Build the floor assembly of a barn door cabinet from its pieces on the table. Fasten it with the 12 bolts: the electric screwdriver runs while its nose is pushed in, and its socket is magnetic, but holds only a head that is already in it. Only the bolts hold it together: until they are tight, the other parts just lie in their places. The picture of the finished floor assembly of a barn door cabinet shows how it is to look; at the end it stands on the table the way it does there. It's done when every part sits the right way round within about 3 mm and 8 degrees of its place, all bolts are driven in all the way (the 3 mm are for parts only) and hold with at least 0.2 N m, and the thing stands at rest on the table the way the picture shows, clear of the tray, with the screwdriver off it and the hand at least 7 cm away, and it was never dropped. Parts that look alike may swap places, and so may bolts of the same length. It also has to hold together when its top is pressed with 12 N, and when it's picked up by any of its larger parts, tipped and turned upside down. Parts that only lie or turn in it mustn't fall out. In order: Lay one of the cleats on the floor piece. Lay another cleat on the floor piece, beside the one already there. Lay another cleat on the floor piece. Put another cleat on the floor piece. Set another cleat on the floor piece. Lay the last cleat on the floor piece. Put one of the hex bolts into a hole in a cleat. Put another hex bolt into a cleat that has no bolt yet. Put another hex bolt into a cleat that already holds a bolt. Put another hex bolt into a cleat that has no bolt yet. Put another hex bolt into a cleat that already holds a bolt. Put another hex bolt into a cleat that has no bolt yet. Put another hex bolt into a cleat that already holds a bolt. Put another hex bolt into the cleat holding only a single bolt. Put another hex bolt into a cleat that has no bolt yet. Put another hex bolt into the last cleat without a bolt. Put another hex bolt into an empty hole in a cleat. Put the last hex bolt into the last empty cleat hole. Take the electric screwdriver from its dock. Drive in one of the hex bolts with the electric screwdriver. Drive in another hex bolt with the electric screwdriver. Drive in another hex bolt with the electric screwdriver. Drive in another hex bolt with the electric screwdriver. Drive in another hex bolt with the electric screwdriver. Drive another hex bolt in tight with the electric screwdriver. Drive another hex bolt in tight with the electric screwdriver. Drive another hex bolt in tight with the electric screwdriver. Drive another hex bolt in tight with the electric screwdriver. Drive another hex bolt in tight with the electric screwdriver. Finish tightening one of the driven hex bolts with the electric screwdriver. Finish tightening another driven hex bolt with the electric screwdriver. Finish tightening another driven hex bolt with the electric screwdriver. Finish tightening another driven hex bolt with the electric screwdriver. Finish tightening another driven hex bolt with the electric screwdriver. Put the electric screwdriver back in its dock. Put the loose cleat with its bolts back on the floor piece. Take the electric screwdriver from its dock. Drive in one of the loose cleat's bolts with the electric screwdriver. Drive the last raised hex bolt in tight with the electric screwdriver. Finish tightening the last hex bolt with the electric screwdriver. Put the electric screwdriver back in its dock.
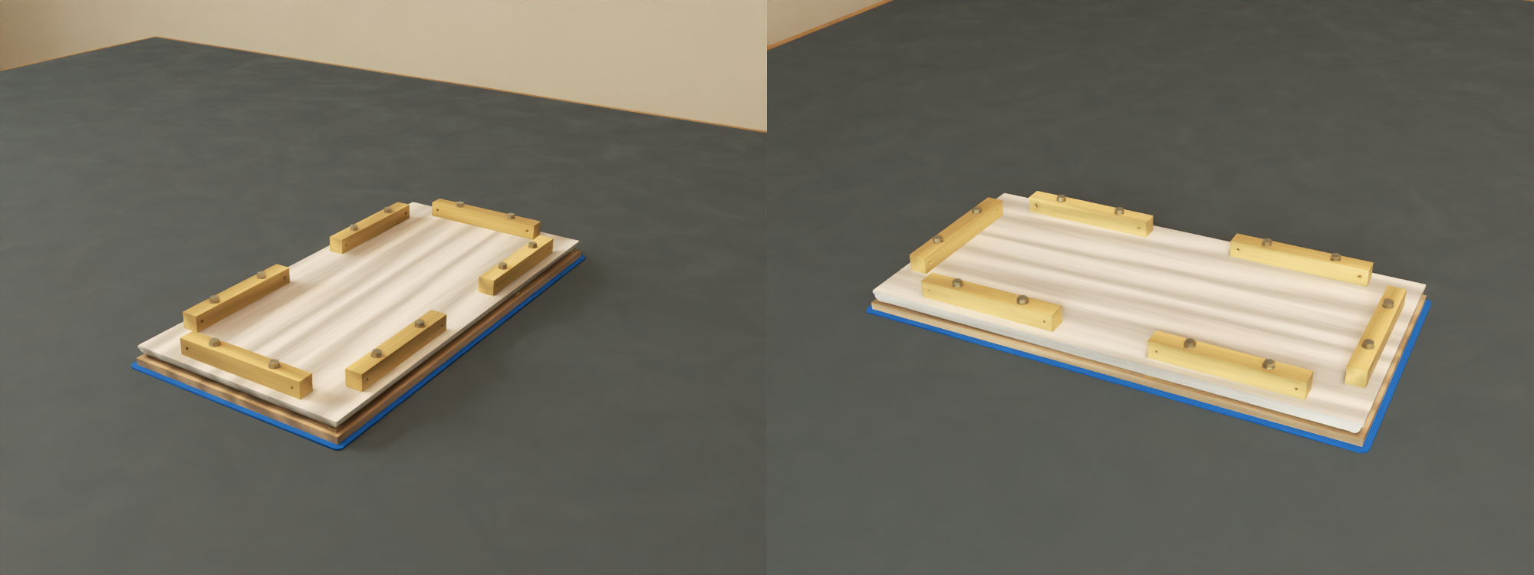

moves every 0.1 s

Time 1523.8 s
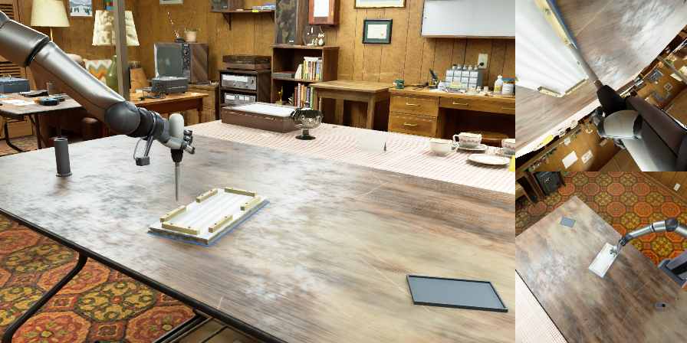C516 R466560531596519519475536590000t530555585i517530560m505529562r492525560e369497497

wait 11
Rt497506497
hold
Ri500507484
hold
hold
Rt498506496
hold
hold
hold
hold
hold
Rr500509478
hold
hold
hold
hold
hold
R499500501499500500500t499506496
R500502502m500507479
R501504502e502507499
R500504502
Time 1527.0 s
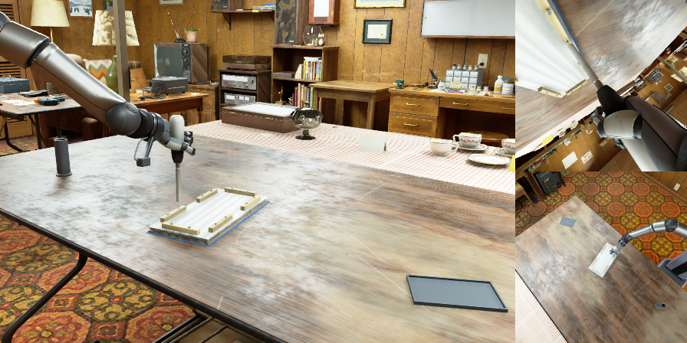C516 R467561532596519519475536590000t531555585i517530560m504529562r493526560e370498497

R499504501
hold
R498501500
hold
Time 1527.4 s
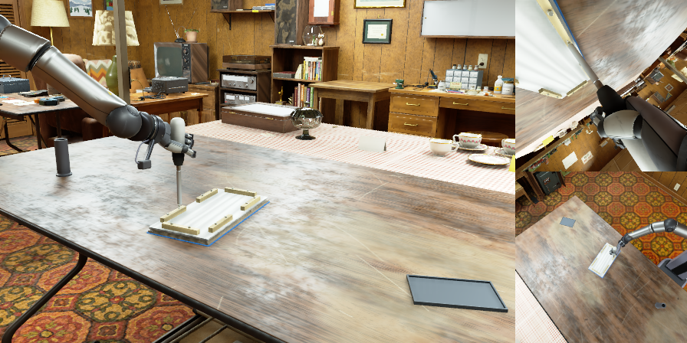C516 R467562532596519519475536590000t531555585i517530560m504529562r493526560e370499497

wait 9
Rt498506497
hold
R498499499r499508478
hold
R498500499
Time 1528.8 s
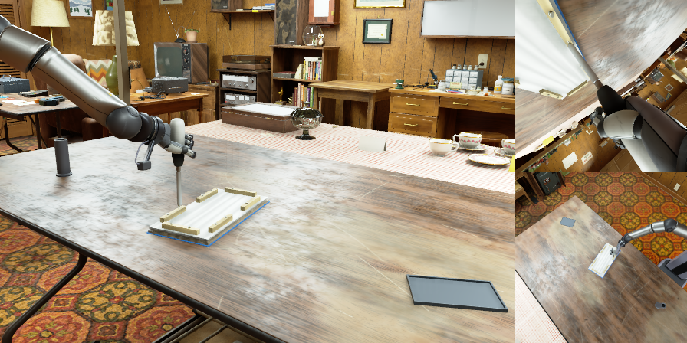C516 R467563531596519519475536590000t531554586i517530560m504529562r492525560e370500497

R498501500
R498502500t497507496
R498503500m501507479
R499503500
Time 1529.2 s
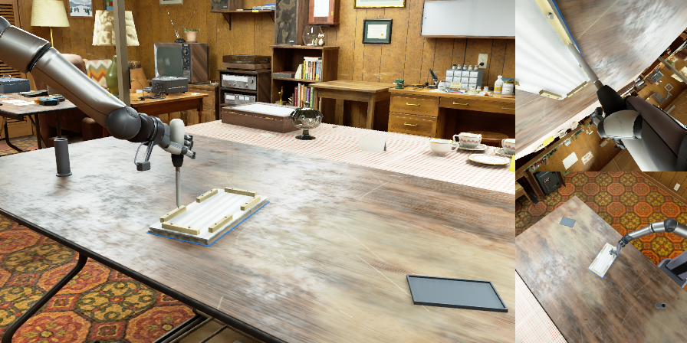C516 R466563531596520519475536590000t530554586i517530560m505529562r492525560e370500497

R500504500499500500500
R500505500t498507495
hold
hold
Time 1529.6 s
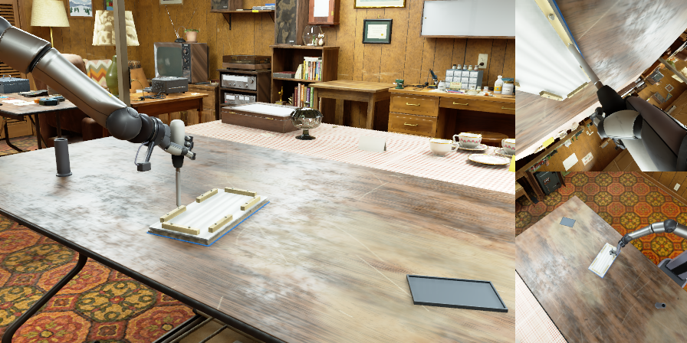C516 R466563532596520519475537590000t530555586i517530560m505529562r492525560e370500497

hold
hold
hold
hold
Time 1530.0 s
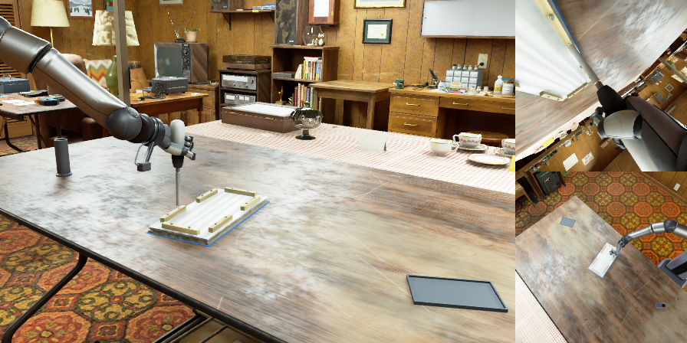C516 R466564532596520519475537590000t530555586i517530560m505529562r492525559e370501497

hold
Rr500509478
hold
hold
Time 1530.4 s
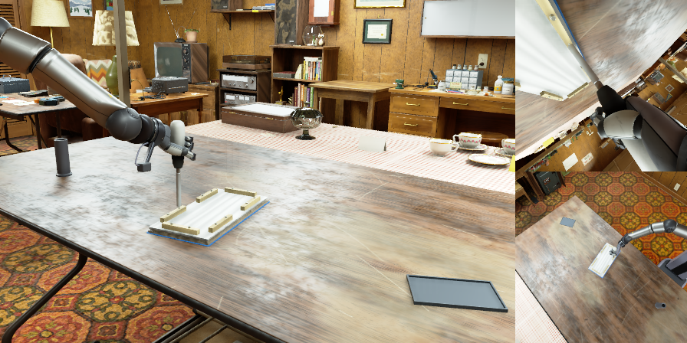C516 R467564532596520519475537590000t530555586i517530560m505529562r492525559e370501497

R499503500i499507484
hold
R499504500
hold
